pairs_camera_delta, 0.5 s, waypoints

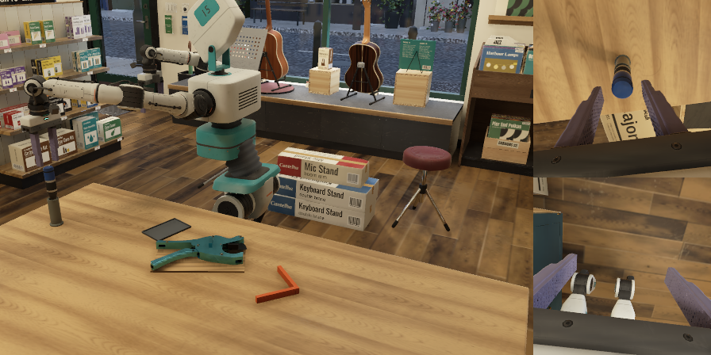R -546 -337 2464, -1 93 37, 44 -33 83, 128. L -758 -61 1783, -1 92 38, -45 34 -83, 56. Base. Camera 868, 1 -93 -37

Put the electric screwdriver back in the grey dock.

done
